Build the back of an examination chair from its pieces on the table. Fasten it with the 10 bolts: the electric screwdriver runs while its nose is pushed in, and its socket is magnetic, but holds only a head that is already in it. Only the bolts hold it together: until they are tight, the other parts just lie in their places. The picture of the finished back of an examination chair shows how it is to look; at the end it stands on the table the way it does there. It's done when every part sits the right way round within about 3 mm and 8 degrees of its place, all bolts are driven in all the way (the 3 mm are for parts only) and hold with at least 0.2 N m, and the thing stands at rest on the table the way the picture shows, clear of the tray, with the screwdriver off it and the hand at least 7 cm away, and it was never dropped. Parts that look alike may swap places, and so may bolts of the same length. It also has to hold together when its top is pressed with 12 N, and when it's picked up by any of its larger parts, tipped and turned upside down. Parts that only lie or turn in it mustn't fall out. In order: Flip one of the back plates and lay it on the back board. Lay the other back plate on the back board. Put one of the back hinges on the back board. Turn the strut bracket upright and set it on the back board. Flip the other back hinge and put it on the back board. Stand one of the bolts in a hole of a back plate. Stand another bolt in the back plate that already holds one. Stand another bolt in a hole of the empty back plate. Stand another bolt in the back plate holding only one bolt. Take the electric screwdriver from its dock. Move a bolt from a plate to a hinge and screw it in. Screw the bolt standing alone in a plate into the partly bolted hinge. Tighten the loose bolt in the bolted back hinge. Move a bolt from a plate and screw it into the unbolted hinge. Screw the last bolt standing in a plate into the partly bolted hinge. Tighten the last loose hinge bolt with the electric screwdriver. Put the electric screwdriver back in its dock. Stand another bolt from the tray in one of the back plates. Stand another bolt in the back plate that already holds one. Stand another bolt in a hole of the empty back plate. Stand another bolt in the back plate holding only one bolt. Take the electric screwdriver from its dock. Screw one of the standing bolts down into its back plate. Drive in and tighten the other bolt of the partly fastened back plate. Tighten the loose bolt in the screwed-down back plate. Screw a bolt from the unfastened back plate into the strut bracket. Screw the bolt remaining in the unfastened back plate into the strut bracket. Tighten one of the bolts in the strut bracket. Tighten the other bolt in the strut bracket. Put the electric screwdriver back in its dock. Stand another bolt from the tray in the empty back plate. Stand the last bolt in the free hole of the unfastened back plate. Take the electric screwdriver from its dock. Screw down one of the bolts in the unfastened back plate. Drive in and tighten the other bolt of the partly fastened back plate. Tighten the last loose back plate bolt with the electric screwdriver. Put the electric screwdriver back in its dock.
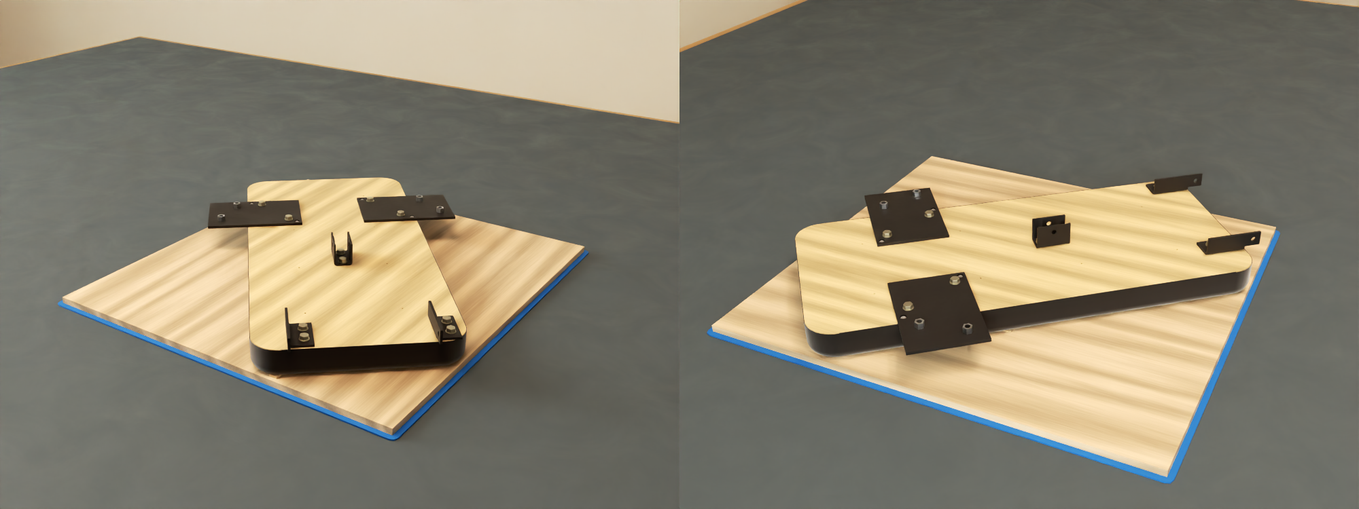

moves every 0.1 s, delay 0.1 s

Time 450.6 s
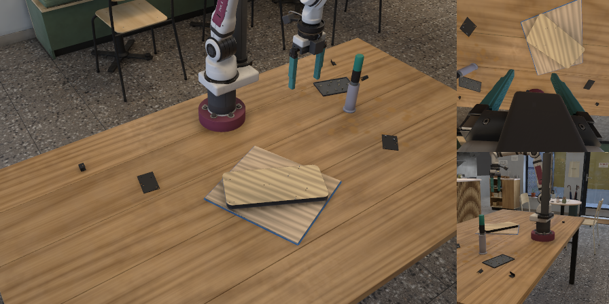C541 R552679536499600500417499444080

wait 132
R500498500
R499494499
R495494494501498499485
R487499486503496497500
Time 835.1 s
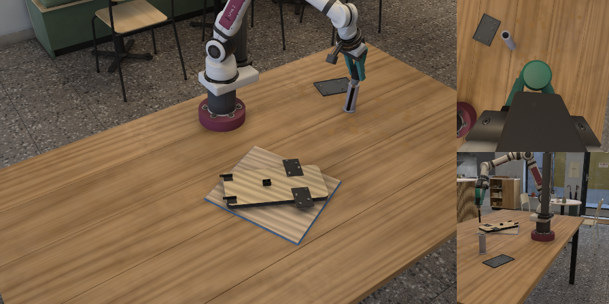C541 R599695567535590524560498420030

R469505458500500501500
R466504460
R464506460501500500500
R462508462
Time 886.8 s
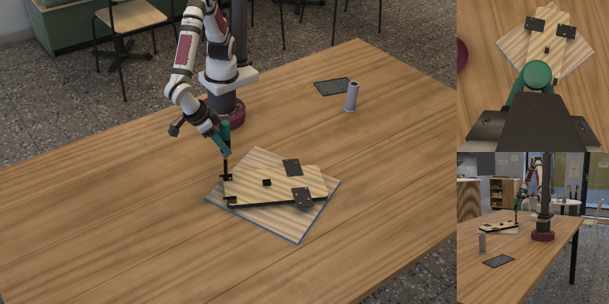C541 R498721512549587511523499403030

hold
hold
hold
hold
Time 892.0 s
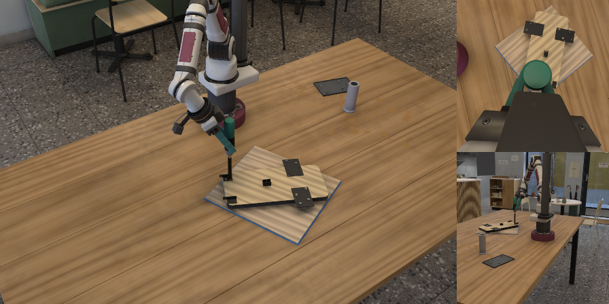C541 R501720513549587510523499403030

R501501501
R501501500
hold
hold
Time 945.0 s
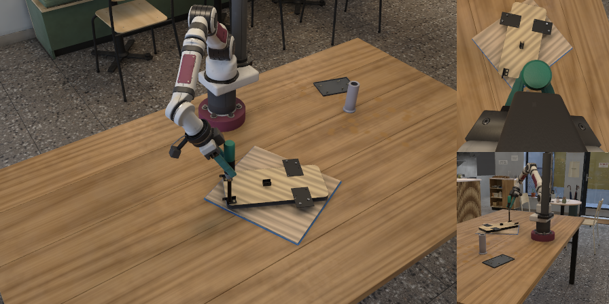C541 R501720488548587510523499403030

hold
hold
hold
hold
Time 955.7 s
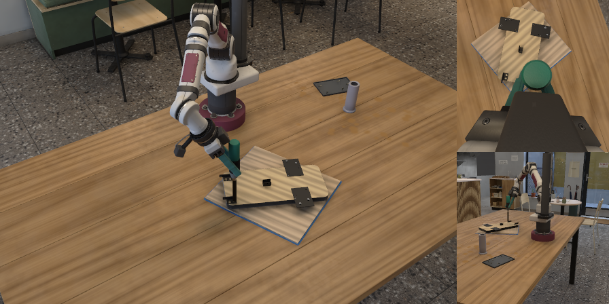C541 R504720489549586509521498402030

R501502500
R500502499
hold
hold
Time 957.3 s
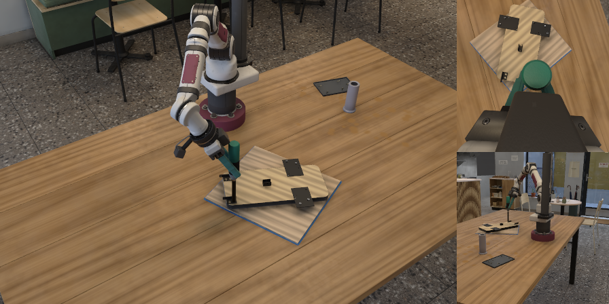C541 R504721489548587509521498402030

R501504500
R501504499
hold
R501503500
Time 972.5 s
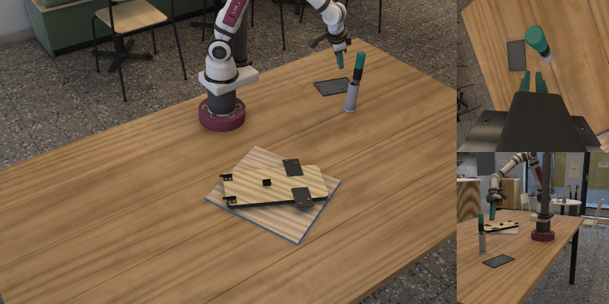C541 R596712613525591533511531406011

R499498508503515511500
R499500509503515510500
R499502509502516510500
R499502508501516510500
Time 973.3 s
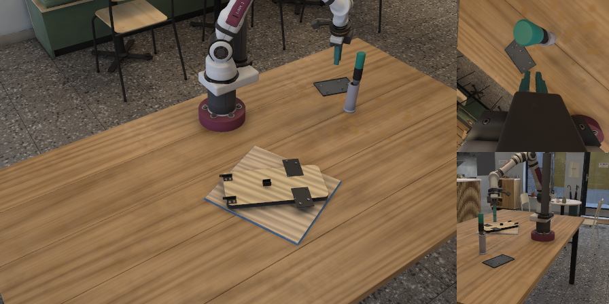C541 R594712621511595528457530415011

R499506508499516508500
R499506507499516508500
R499505507499517508500
R499506508499517507500
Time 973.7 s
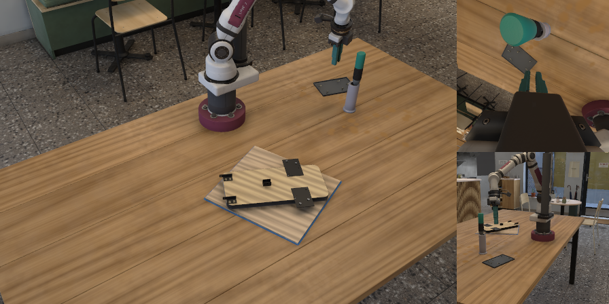C541 R594714625506597525436523426011

R499507508498517507500
R499506507497517507500
R499506506497517506500
R499507506497517505500
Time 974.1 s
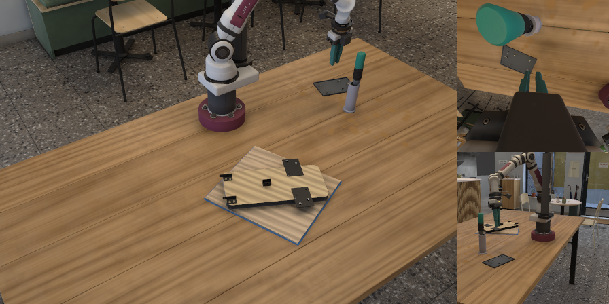C541 R593717629501598520415511448011

R499509507496517505500
R500510507496517505500
R500510507496517504500
R500511506496517504500
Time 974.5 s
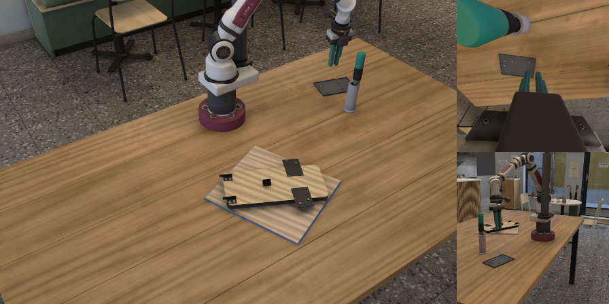C541 R593721632497599514404501471011

R501512505496518503500
R501515505495518502500
R501517505495517502500
R502518505495518502500
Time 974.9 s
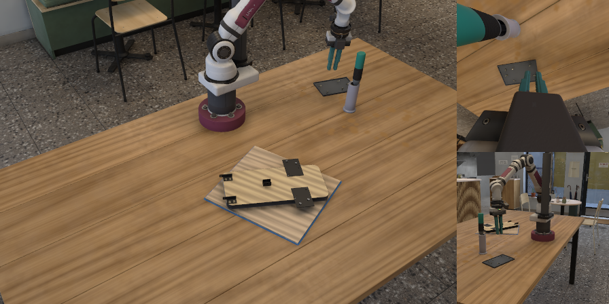C541 R594727635495600507400496498011

R501519505495518501500
R500520505495517500500
R499521506495517500500
R500523507495517500500
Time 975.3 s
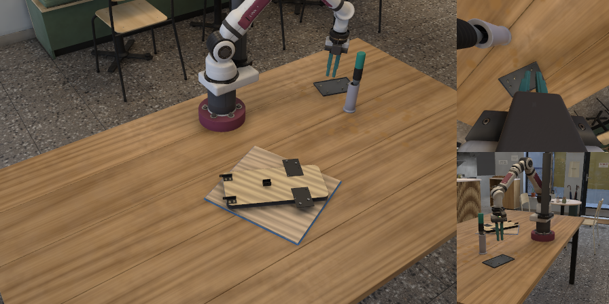C541 R595736638495600501403495525011

R501523506495516499500
R500521505496513498500
R499518504498509499500
R499514502499506499500
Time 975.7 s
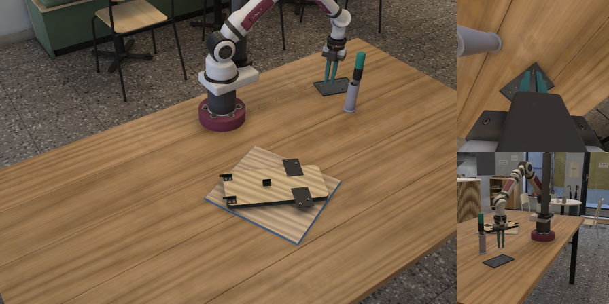C541 R595746641495600495411498546011

R500509500
R500505500500501500500
hold
hold
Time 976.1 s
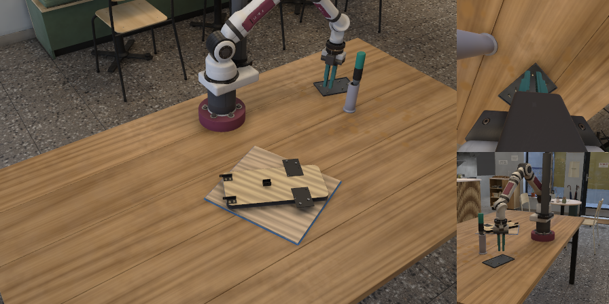C541 R595750641495600494413498550011

R500499500
hold
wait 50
R501501501
R502504503500501499500
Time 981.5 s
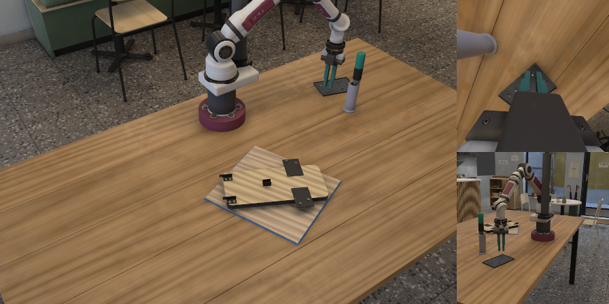C541 R595749641495600494413498550011

R503507506
R504509508500501500500
R504511508500501500500
R503513506
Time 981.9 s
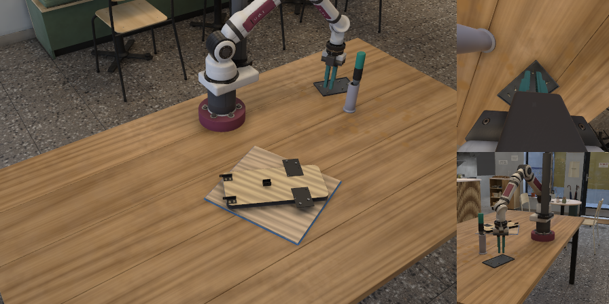C541 R596751643496600494414499551011

R501512503
R500509501
R500506500
hold
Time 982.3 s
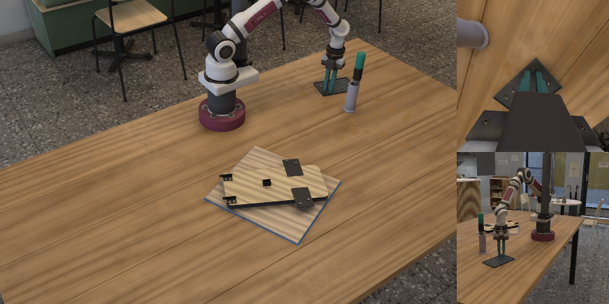C541 R597757645495600494414499551011

R500502500500501500489
hold
hold
hold
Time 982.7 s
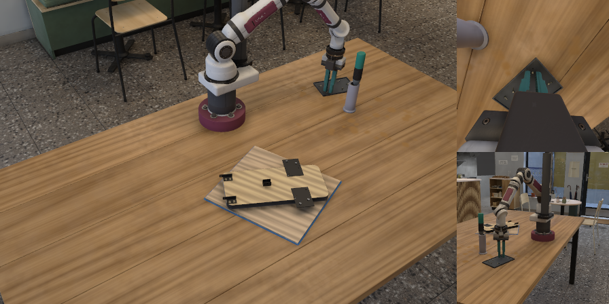C541 R597757645495600494415499552007

hold
hold
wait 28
R501498499
R501494499
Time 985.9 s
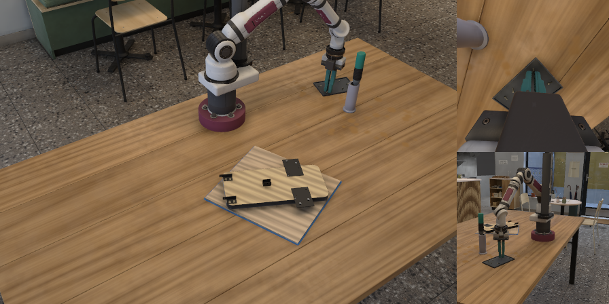C541 R597757645495600494415499552006

R501486498
R500477497
R499465495500500501500
R498457492500500502500
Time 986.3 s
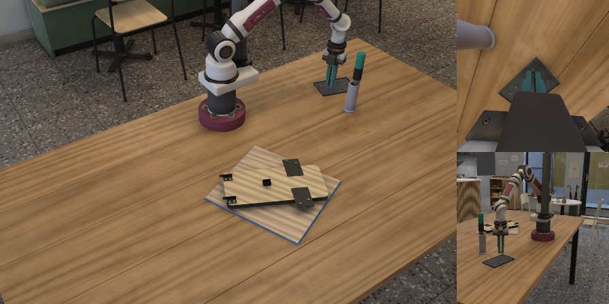C541 R597749644496600495415499552006

R496452489500501503500
R494451486500502503500
R492451482500502504500
R491453478501503505500
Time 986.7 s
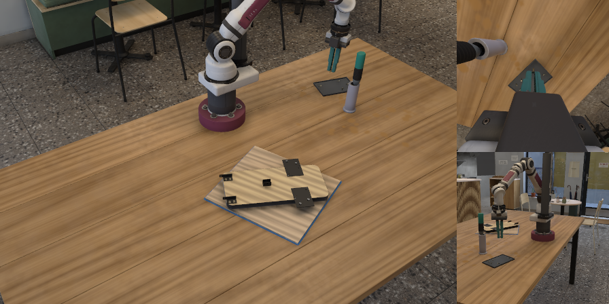C541 R596731640494600496416497553006

R492458471503504506500
R492464463505505507500
R492473456507507508500
R492482451509508509500
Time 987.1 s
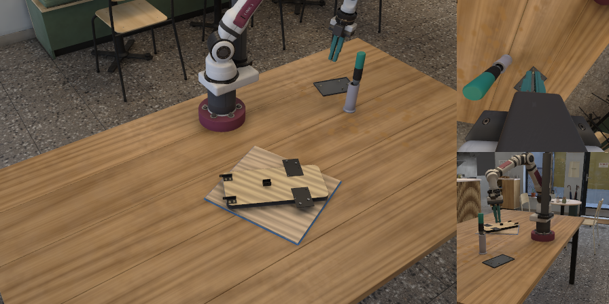C541 R592710625485599504420486559006

R493490449511508508500
R493495448513508506500
R493497449514509503500
R493499451515509501500
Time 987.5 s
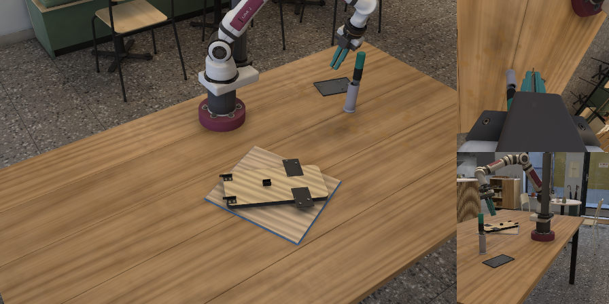C541 R589706602478594525430467563006

R493500452515509499500
R494500454515509497500
R494500456514508494500
R493499456513508492500
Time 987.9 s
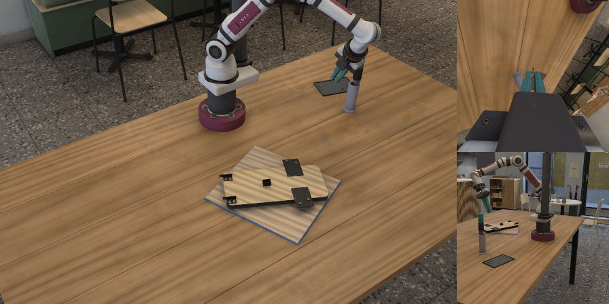C541 R587705584484587547437455563006

R493499455512509490500
R493500455511509489500
R491501456510509488500
R488500458509510487500
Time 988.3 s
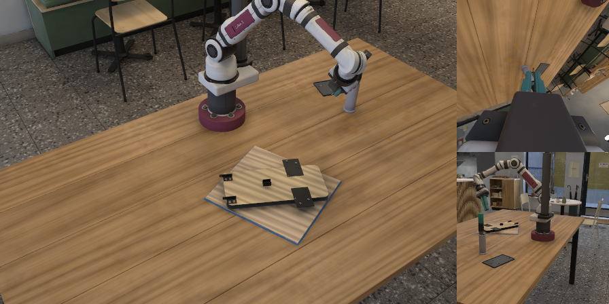C541 R583704562507576565438452562006

R487498459507510486500
R486497460505510486500
R485495461504510485500
R483495461503510485500
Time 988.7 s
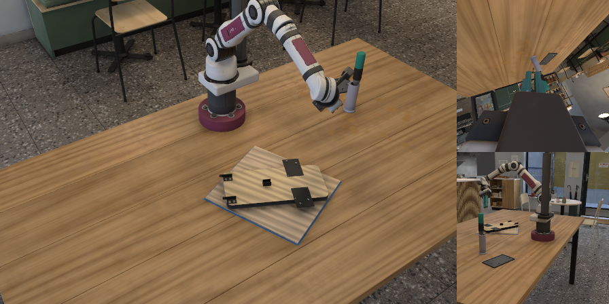C541 R577703544532564569439458567006

R481495462502510485500
R480497463500510485500
R478499463499511485500
R476501462498511485500
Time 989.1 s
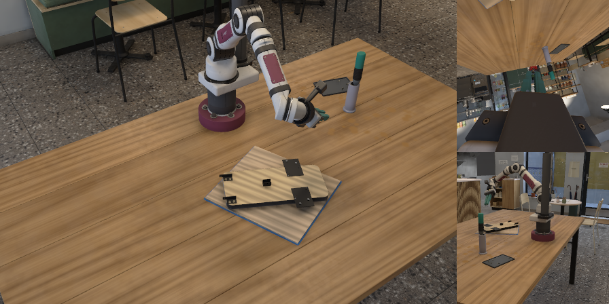C541 R569701530553554565440469574006

R476508460497511485500
R478518459496511486500
R480529462496510488500
R483538466496508491500
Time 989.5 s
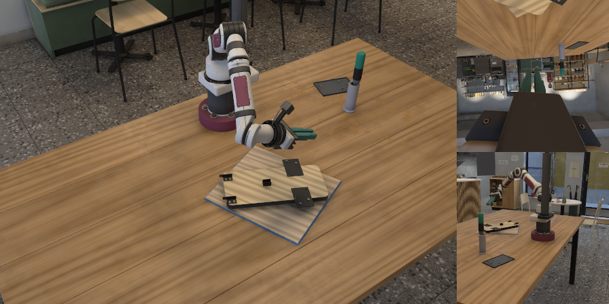C541 R557706511576540552449487585006

R487545472496507493500
R490549478497506495500
R492551484497505497500
R494550488497504498500
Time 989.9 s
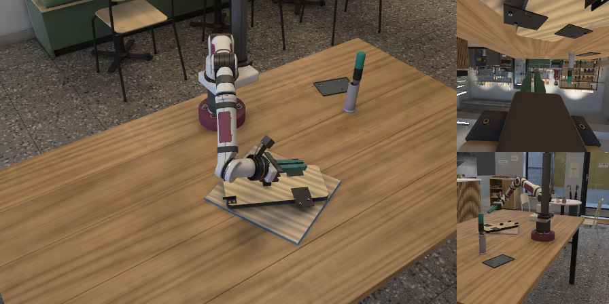C541 R551726500583534544455495589006

R496543493498503499500
R498535496499503499500
R499525499
R500517500
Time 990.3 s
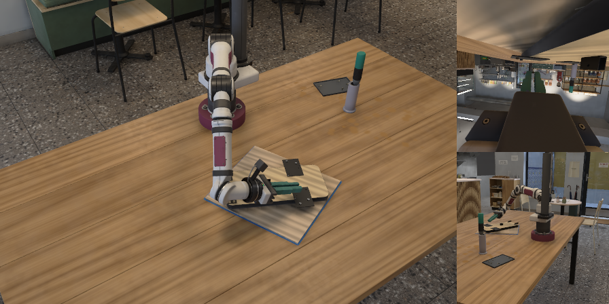C541 R550742497586533540458498591006

R500508500
R500503500
hold
hold
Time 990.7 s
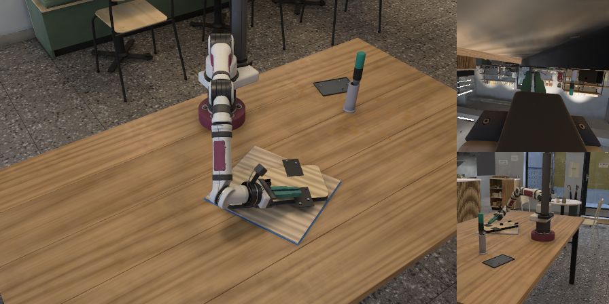C541 R550746497586533539459498591006

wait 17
R499501500
R499503500
R500503500
R500502500
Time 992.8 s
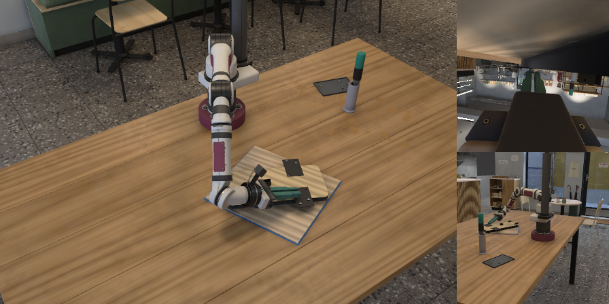C541 R550747497586533539459498591006

R500501500
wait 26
R500500500500500500514
R500500500500500500504
hold
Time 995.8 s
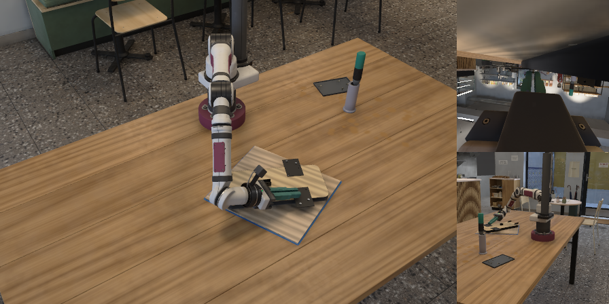C541 R550747497586533539459498591006

hold
hold
hold
hold
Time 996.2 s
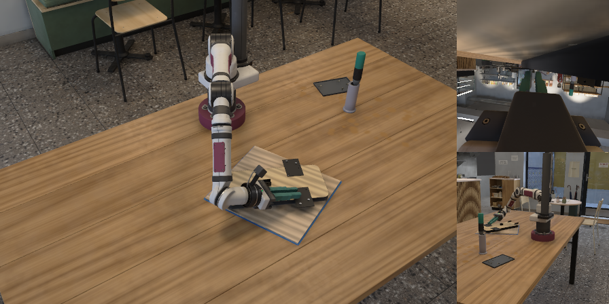C541 R550747497586533539459498591010

hold
hold
hold
R499498499
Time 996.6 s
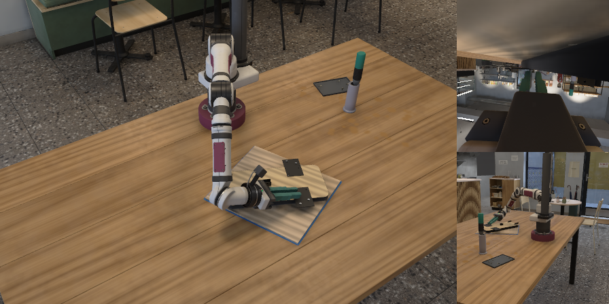C541 R550747497586533539459498591010

R498493499
R497485499500500500504
R499476499499499500500
R501467501498497500500
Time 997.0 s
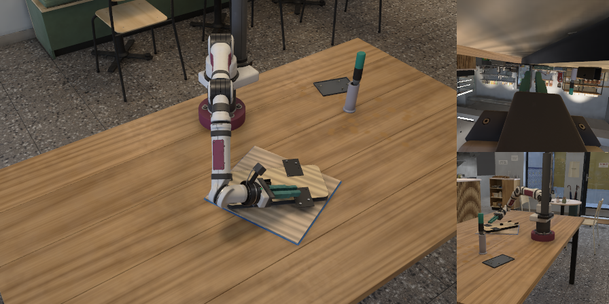C541 R549744497586533539459498591013

R503458506496495500497
R504452510495494499500
R506450515494492499500
R509451520493490499500
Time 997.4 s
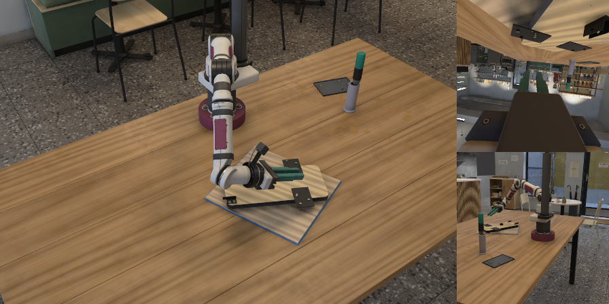C541 R550727499584535542454503589011

R513454524492488498500
R515459527490486498500
R515468528489485497500
R515476528489485497500
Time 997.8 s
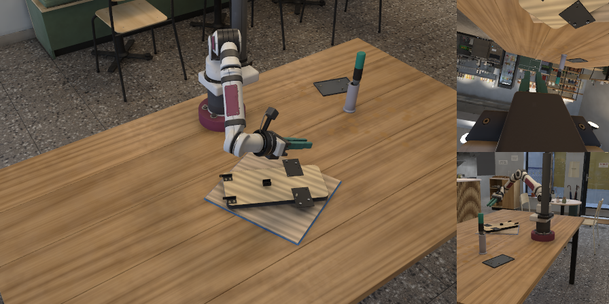C541 R554709507578540548443514581011

R516483526490485497500
R516488524490484496500
R515492523490484496500
R514496522490485496500
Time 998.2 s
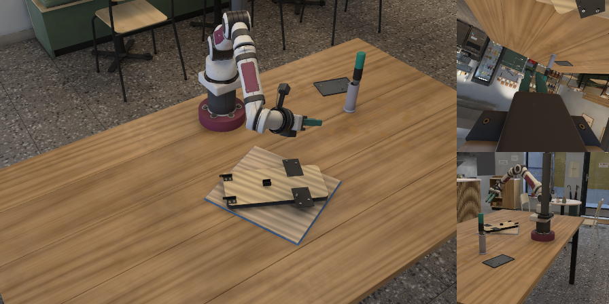C541 R561700519568546557428529563011

R513497522490485496500
R513497521490485496500
R512499520490485496500
R511501520491485495500
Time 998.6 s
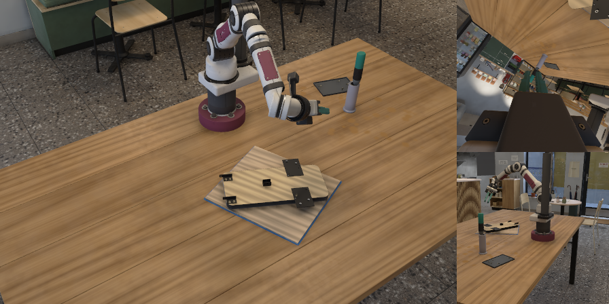C541 R567698529556553564417543536011

R510501519491485495500
R509501518491484495500
R509500519492484494500
R510500519492485494500
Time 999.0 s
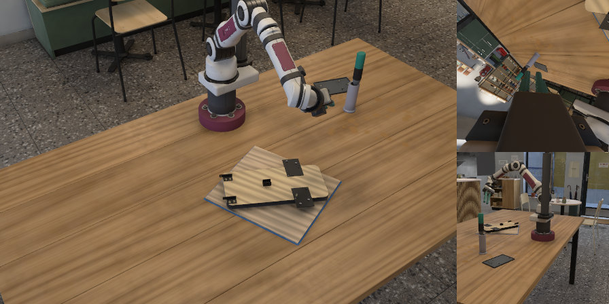C541 R572698538544559568415553509011

R510500519492485494500
R508500518493485494500
R507500518493485494500
R507500518493484494500
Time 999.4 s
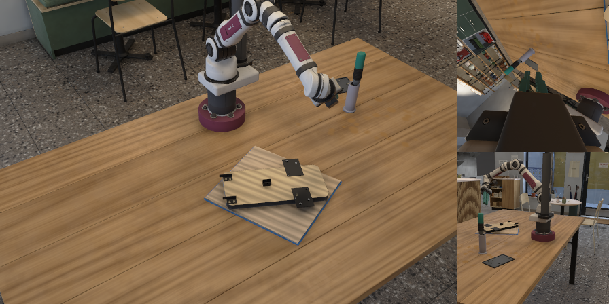C541 R576699545533564570422560483011

R507501517493484494500
R507501517493484494500
R506501518494484494500
R505501518494484494500
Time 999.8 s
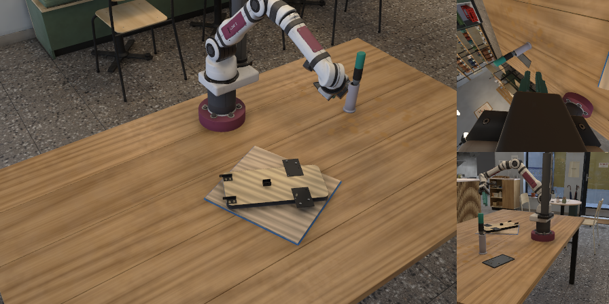C541 R579699553522569569434563458011

R505500518494484493500
R505500517495484493500
R505500517495484494500
R505500518495484494500
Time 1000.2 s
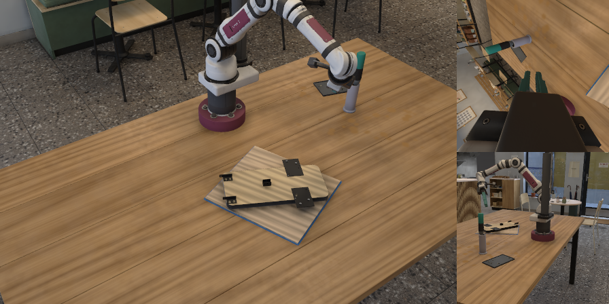C541 R581699560514573567451564441011

R505501517495484493500
R504501517496484493500
R504500517496484493500
R504500516496484493500
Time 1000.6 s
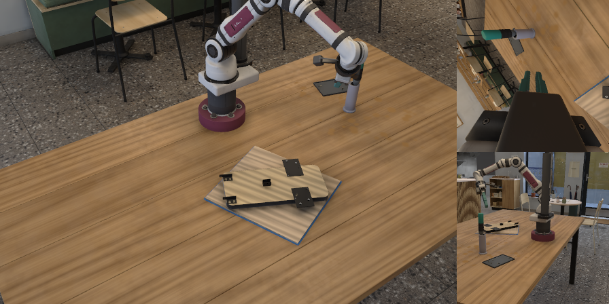C541 R584700568504577563477562425011

R504501516496483493500
R504501517497483494500
R503501516497484494500
R502501516497484493500
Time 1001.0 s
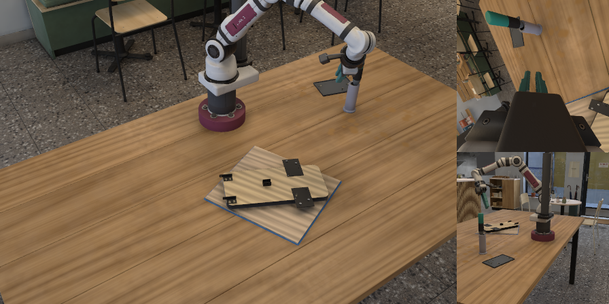C541 R586700575496581558504558419011

R502500516497483493500
R503500516497483494500
R502500516498483494500
R501500516498483494500
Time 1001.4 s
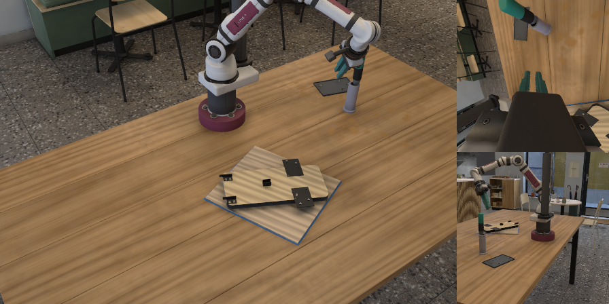C541 R587701581491584553527553420011

R501500516498483494500
R501500516498483494500
R501500515498483493500
R501500515499483493500
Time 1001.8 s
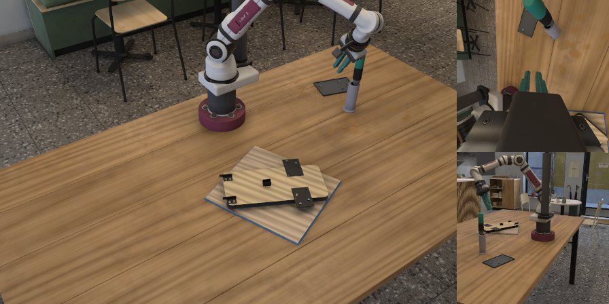C541 R588701588485587547552547429011

R501500515499483494500
R501500515499483495500
R501500515499483494500
R501500515499483494500
